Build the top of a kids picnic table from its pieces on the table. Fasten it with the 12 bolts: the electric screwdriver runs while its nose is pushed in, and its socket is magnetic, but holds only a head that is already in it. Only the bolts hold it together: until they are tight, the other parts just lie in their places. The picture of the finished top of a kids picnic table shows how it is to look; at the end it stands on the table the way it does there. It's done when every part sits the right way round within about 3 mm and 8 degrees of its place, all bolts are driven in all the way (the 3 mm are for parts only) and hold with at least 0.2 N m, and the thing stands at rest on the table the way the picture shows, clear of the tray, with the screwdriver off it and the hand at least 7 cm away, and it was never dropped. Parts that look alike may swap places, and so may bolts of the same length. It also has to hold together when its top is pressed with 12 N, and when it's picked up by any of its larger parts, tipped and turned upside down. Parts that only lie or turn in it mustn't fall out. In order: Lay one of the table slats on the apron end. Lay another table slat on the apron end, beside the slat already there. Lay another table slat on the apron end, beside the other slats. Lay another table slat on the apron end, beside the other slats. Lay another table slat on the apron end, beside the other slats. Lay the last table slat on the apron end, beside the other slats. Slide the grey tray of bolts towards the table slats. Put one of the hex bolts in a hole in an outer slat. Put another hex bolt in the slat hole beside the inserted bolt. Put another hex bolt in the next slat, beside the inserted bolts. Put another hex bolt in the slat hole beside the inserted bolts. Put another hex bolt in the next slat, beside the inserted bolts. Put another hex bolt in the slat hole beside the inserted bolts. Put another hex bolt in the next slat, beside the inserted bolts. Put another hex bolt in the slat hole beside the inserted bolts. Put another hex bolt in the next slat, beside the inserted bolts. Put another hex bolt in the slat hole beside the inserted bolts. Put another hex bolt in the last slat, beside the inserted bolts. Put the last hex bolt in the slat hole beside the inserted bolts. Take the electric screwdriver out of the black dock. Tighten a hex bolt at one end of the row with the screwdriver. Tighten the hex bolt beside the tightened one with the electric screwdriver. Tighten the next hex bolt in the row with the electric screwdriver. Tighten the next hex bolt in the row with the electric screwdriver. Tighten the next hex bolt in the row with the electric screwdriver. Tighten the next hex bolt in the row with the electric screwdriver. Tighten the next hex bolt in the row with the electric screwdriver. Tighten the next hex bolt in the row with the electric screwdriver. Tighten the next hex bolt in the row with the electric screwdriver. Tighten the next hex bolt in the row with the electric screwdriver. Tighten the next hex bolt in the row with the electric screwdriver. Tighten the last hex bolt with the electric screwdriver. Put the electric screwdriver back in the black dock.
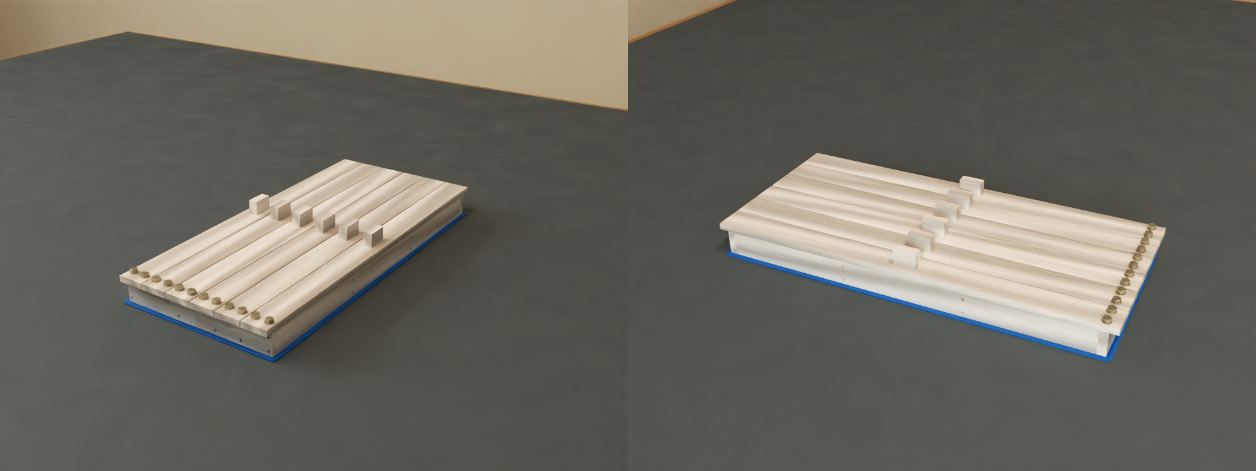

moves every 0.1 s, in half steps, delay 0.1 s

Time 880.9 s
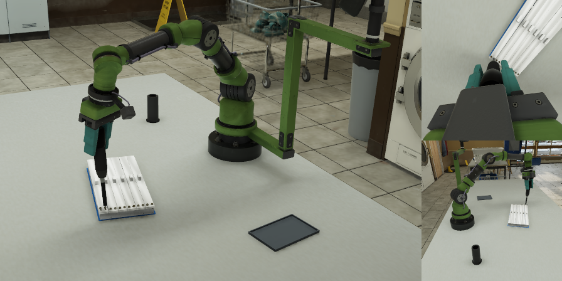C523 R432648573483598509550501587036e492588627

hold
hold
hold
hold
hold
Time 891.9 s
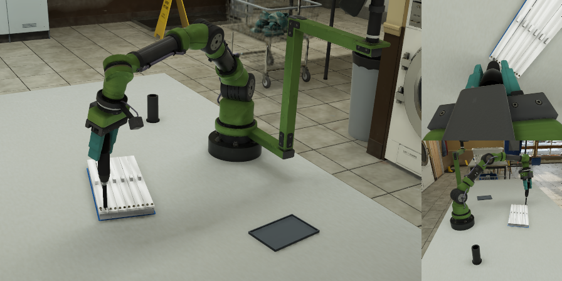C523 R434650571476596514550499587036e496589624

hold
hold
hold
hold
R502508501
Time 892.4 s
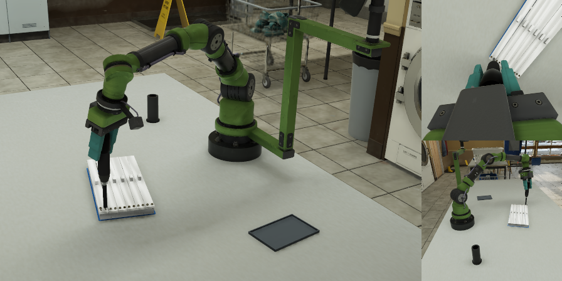C523 R434650571476596514550499587036e496589624

R502500501
R499494502
R500496500
R501498498
hold
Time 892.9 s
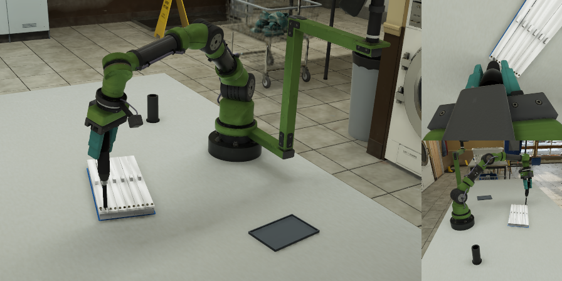C523 R434649570477596514550499586036e495590624

R501500498
R501500498
hold
R500502500
R501504503
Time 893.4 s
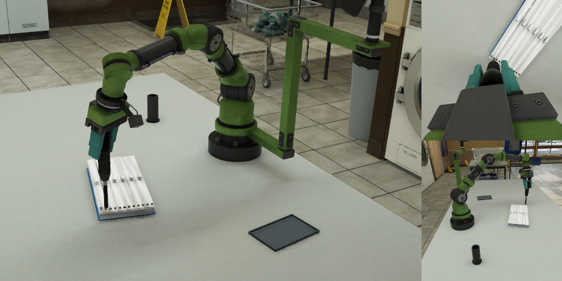C523 R435649570477596515550499586036e495590623

R501508503
R501510503500500500500
R502510501
hold
hold
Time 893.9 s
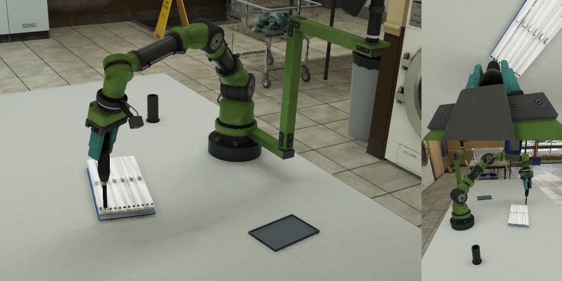C523 R434649571476596514550500587036e496589624

hold
hold
hold
hold
hold
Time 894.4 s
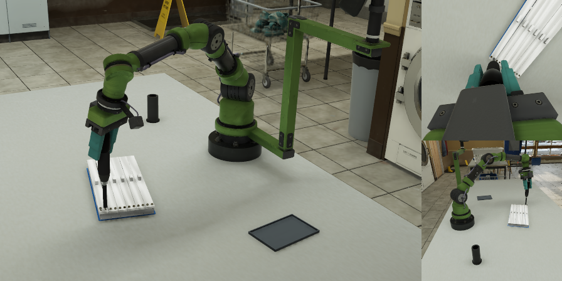C523 R434649571476596514550500587036e496589624

hold
hold
hold
hold
hold
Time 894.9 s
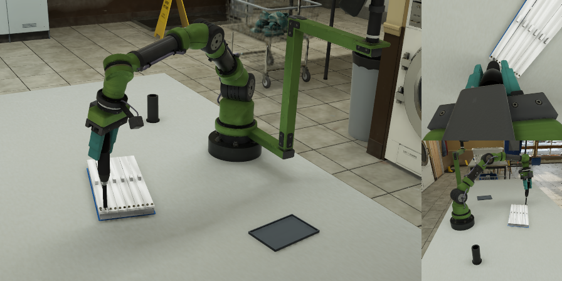C523 R434649571476596514550500587036e496589624

hold
hold
hold
hold
hold
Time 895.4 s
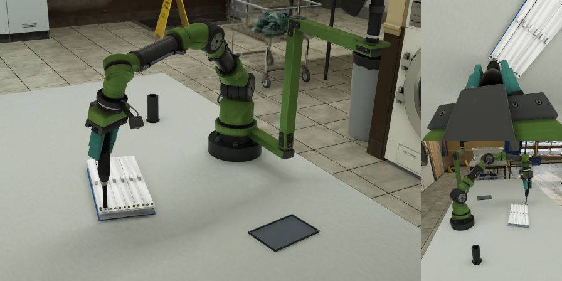C523 R434649571476596514550500587036e496589624

hold
hold
hold
R502506501
R499498502
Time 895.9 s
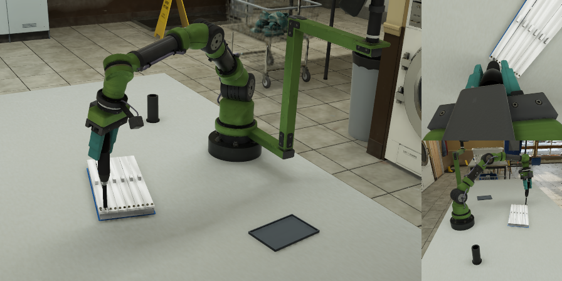C523 R434649571476596514550500587036e496589624

R499494502
R500498500
R502498497
hold
R504500498
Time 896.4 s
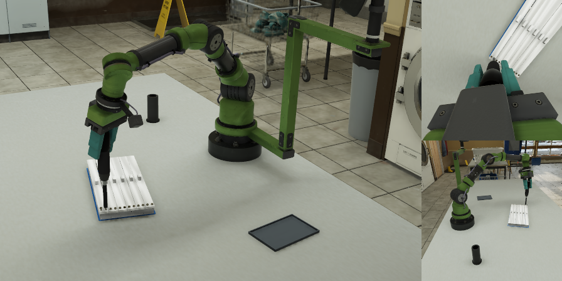C523 R435649570477596515550499586036e495590624

hold
hold
R499504502
R499506502
R500508500
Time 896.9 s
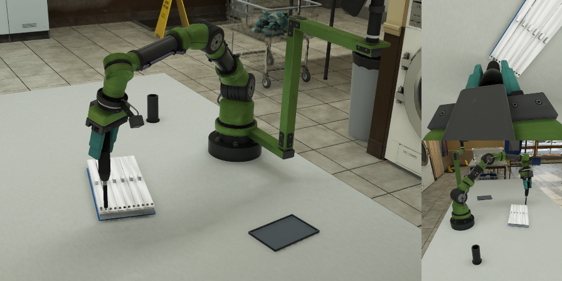C523 R435649570476596515550499586036e496589624

R502508501
R502510501
hold
hold
hold
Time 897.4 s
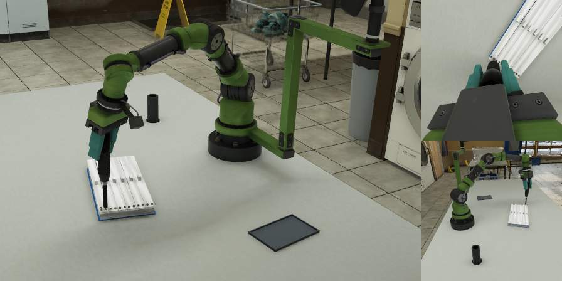C523 R435649571476596514550499587036e496589624

hold
hold
hold
hold
hold
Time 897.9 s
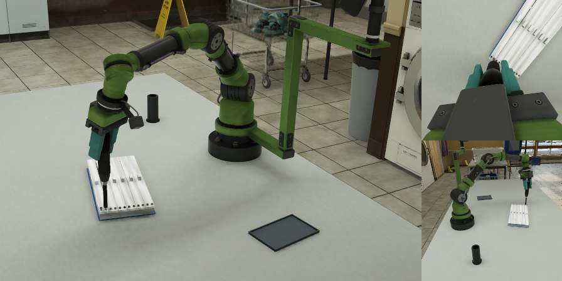C523 R435649571476596514550499587036e496589624

hold
hold
hold
hold
hold
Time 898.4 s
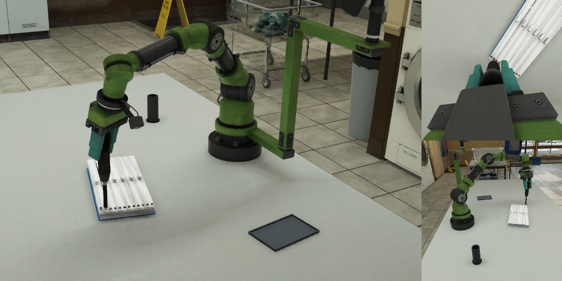C523 R435649571476596514550499587036e496589624

hold
hold
hold
hold
hold
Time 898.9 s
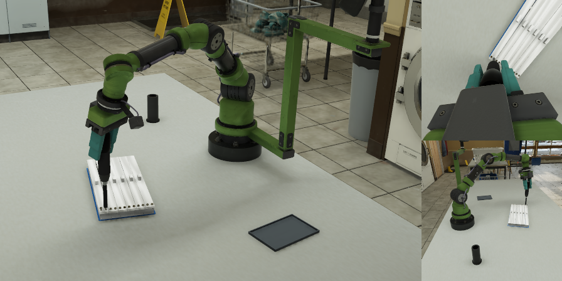C523 R435649571476596514550499587036e496589624

hold
hold
hold
hold
hold
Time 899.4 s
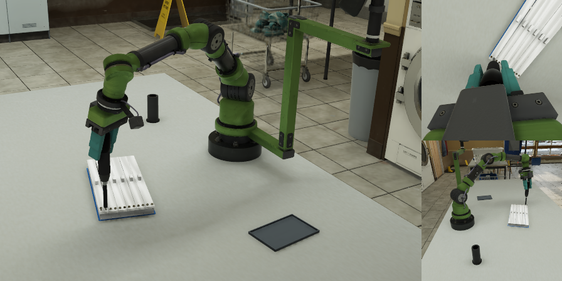C523 R435649571476596514550499587036e496589624

hold
hold
hold
hold
hold
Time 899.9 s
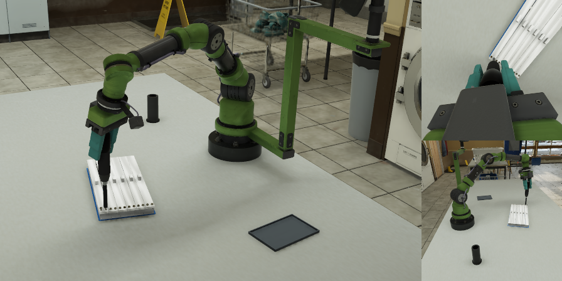C523 R435649571476596514550499587036e496589624

hold
hold
hold
hold
hold
